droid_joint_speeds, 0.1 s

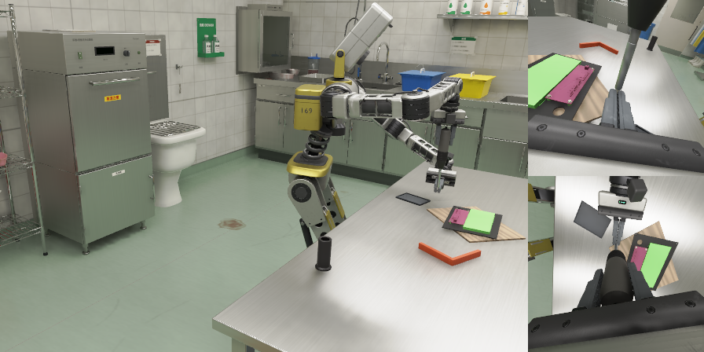R joints 96 25 -84 92 -85 98 -33, 456 -76 1028, 0 0 -100, 98 18 0, 37. L joints 51 18 -76 58 -37 57 -103, 458 -67 837, -17 -96 -23, -98 18 0, 1. Torso joints 411. Base. Camera 254 -1911 1443, -25 92 -31, 96 27 2

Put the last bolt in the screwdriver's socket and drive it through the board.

[0.28, -0.01, -0.22, -0.05, 0.24, -0.10, 1.60, 0.75, 0.05, 0.08, -0.01, 0.18, -0.01, -0.07, 0.12, 1.00, -0.042, 0.000, 0.000, 0.00]
